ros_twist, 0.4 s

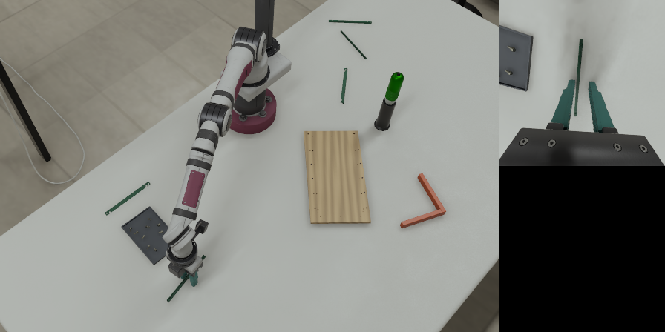R 283 -497 14, 0 0 -100, 99 17 0, 24. Camera 769 -769 1345, -39 39 -83, 71 71 0

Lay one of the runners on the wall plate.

twist: {linear: {x: -0.038, y: -0.006, z: 0.009}, angular: {x: 0.00, y: 0.00, z: 0.00}}
gripper: {position: 0.024}
